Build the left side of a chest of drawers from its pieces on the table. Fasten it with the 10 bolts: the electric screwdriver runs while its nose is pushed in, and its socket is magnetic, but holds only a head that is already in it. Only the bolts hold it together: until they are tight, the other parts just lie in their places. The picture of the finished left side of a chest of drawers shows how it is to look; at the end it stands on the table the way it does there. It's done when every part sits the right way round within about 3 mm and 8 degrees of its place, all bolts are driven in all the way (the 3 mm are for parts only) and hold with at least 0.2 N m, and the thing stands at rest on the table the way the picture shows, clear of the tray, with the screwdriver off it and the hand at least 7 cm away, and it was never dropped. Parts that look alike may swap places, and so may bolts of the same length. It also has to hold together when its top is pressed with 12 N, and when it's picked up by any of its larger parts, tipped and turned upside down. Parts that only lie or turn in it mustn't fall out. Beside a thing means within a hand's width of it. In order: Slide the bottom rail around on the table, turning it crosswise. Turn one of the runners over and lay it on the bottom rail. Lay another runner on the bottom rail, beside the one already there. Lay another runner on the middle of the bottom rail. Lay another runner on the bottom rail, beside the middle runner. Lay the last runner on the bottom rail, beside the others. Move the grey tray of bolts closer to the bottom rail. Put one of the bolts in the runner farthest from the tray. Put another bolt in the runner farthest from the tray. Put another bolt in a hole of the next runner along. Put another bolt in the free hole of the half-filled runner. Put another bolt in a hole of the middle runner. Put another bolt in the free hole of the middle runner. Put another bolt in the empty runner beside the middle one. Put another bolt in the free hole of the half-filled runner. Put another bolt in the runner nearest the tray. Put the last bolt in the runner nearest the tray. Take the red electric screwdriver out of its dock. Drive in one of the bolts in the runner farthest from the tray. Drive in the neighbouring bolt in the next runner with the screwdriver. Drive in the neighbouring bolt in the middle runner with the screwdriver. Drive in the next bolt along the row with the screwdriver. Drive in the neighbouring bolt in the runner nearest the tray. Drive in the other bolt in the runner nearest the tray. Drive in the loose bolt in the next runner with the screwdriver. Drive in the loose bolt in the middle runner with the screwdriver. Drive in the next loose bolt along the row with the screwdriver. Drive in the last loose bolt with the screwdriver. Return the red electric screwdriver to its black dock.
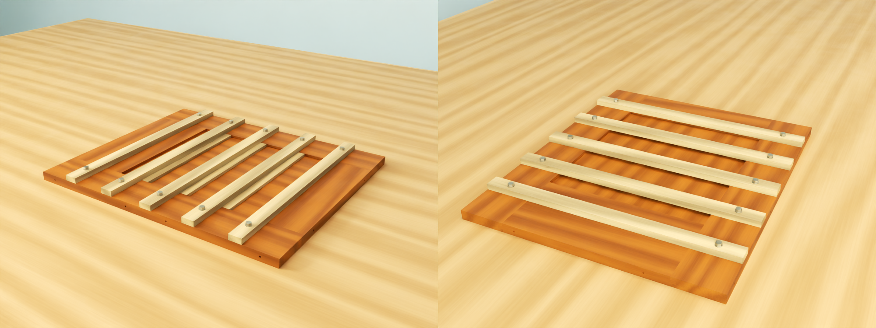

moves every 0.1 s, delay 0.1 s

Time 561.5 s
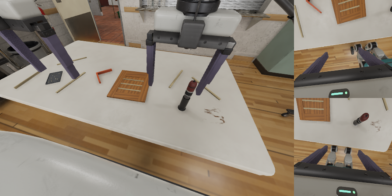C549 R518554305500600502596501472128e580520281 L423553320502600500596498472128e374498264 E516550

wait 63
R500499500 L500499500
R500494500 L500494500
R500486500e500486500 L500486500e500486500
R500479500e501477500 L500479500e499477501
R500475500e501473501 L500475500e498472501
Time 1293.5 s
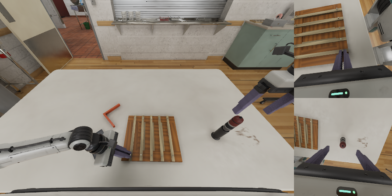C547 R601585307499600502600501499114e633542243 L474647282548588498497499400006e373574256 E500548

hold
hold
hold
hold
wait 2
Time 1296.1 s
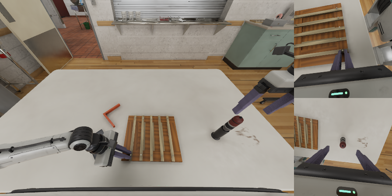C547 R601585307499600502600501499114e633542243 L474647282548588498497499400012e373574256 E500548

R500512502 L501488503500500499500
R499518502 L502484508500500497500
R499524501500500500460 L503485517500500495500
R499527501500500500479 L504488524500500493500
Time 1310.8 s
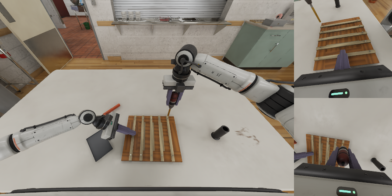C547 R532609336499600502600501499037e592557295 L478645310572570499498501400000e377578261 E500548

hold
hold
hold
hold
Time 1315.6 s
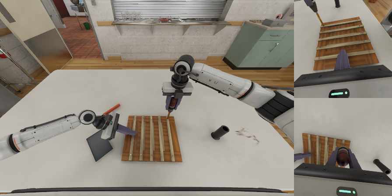C547 R532617335499600501600501499037e593561294 L478645310572570499498501400000e377578261 E500548

hold
hold
R501506500
hold
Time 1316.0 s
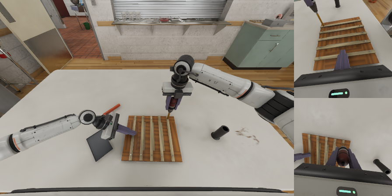C547 R532617335499600501600501499037e593561294 L478645310572570499498501400000e377578261 E500548

hold
hold
hold
hold
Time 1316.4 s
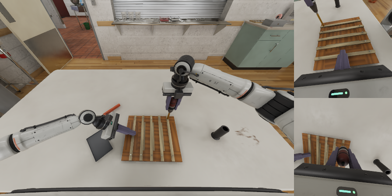C547 R532617335499600502600501499037e593561293 L478645310572570499498501400000e377578261 E500548

hold
R501506500
hold
L499507499
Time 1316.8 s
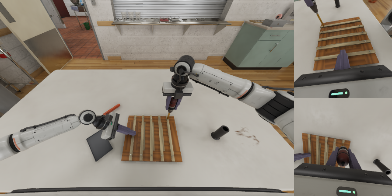C547 R532618335499600502600501499037e593561293 L478645310572570499498501400000e377578261 E500548

hold
R500506500
hold
hold
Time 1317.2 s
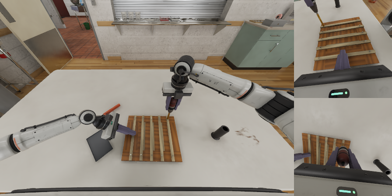C547 R532618335499600502600501499037e593561294 L478645310572570499498501400000e378578261 E500548

hold
hold
hold
hold
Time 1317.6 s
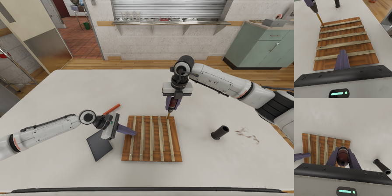C547 R532618335499600502600501499037e593561293 L478645310572570499498501400000e378578261 E500548

hold
hold
hold
hold
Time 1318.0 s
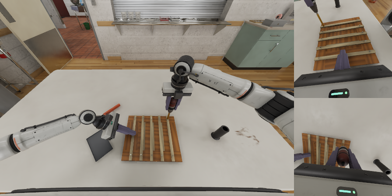C547 R532618335499600502600501499037e593561293 L478645310572570499498501400000e378578261 E500548

hold
hold
hold
hold
hold
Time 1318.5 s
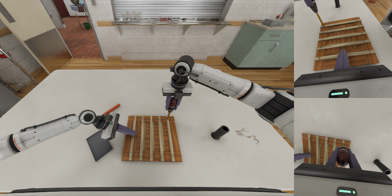C547 R532618335499600502600501499037e593561293 L478645310572570499498501400000e378578261 E500548

hold
hold
hold
hold
hold
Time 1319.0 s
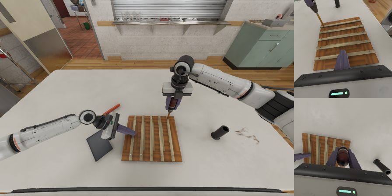C547 R532618335499600502600501499037e593561293 L478645310572570499498501400000e378578261 E500548

hold
hold
hold
hold
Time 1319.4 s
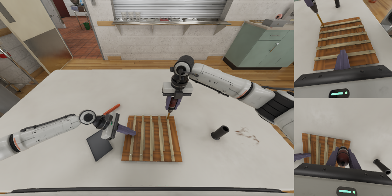C547 R532618335499600502600501499037e593561293 L478645310572570499498501400000e378578261 E500548

hold
hold
hold
hold
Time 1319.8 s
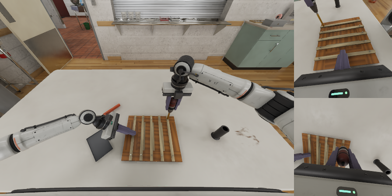C547 R532618335499600502600501499037e593561293 L478645310572570499498501400000e378578261 E500548

hold
hold
hold
hold
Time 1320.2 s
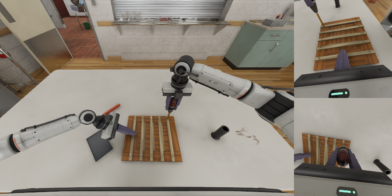C547 R532618335499600502600501499037e593561293 L478645310572570499498501400000e378578261 E500548

hold
hold
hold
hold
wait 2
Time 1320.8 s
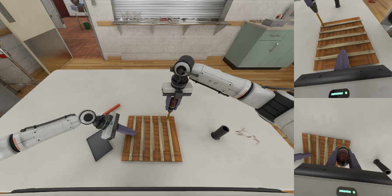C547 R532618335499600502600501499037e593561293 L478645310572570499498501400000e378578261 E500548

hold
hold
hold
hold
hold
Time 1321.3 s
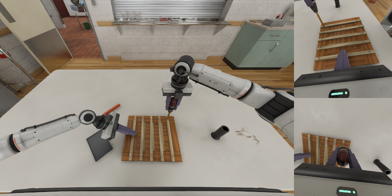C547 R532618335499600502600501499037e593561293 L478645310572570499498501400000e378578261 E500548

hold
hold
hold
hold
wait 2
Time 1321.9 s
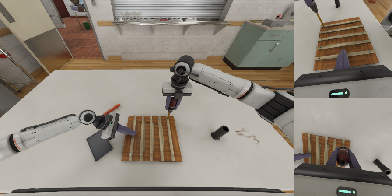C547 R532618335499600502600501499037e593561293 L478645310572570499498501400000e378578261 E500548

hold
hold
hold
hold
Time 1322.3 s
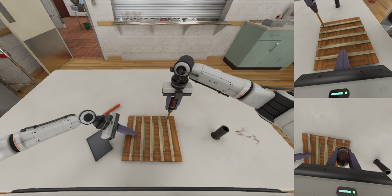C547 R532618335499600502600501499037e593561293 L478645310572570499498501400000e378578261 E500548

hold
hold
R501505500
R501502500
R500498500
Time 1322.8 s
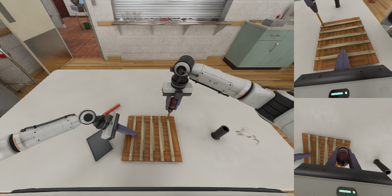C547 R532618335499600502600501499037e593561293 L478645310572570499498501400000e378578261 E500548

R500494500
R499490500
R497485501
R488487501
